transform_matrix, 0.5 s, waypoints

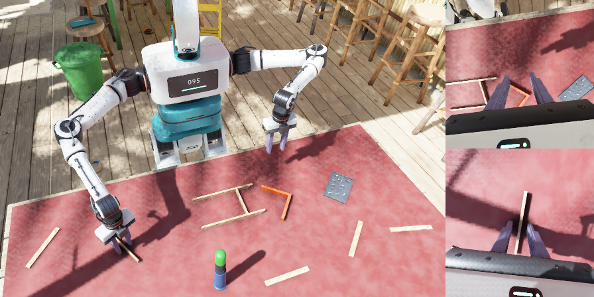R 522 -401 19, 0 0 -100, -49 87 0, 37. L 370 279 166, 0 0 -100, 1 100 0, 50. Base. Camera 1222 -277 1186, -65 24 -72, 34 94 1
right matrix: -0.873 -0.487 -0.001 0.522 -0.487 0.873 0.000 -0.401 0.001 0.000 -1.000 0.019; gripper: 0.037
left matrix: -1.000 0.005 0.003 0.370 0.005 1.000 0.004 0.279 -0.003 0.004 -1.000 0.166; gripper: 0.050
base: 0.000 0.000 0.000

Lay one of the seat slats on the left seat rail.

right matrix: -0.874 -0.487 -0.001 0.522 -0.487 0.874 -0.001 -0.402 0.001 0.000 -1.000 0.020; gripper: 0.034
left matrix: -1.000 0.015 0.007 0.370 0.015 1.000 0.002 0.279 -0.007 0.002 -1.000 0.166
